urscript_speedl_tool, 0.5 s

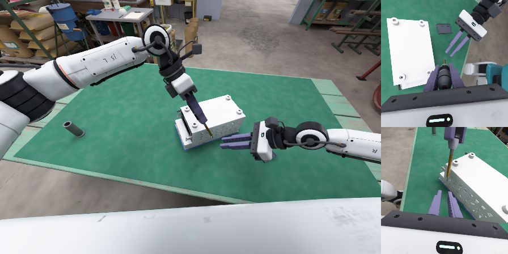R 141 461 251, -68 68 28, 38 1 92, 20. L 39 351 298, 48 86 -19, 30 -37 -88, 30. Base. Camera 588, 0 81 58, 100 0 0

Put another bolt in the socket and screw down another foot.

speedl(in_tool([-0.110, 0.073, -0.068, -0.15, -0.44, 0.33]), a=5) # right
rq_move(215) # right
speedl(in_tool([0.017, -0.042, -0.084, 0.42, -0.45, 0.05]), a=5) # left
rq_move(255) # left
set_base([0.000, 0.000, 0.000])
